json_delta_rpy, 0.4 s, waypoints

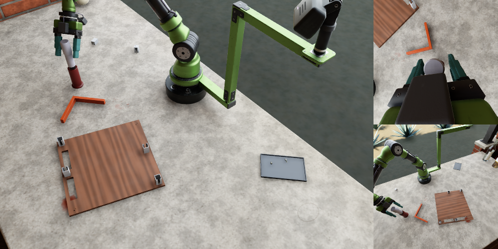R 345 -303 163, 44 38 -81, 65 -76 -1, 62. Camera 659 857 970, -41 -54 -74, -79 61 0

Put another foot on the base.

{"arm": {"position": {"x": -43.0, "y": -38.1, "z": 14.9}, "rotation": {"roll": -0.5, "pitch": 0.7, "yaw": -0.3}, "grip": 0.40}}
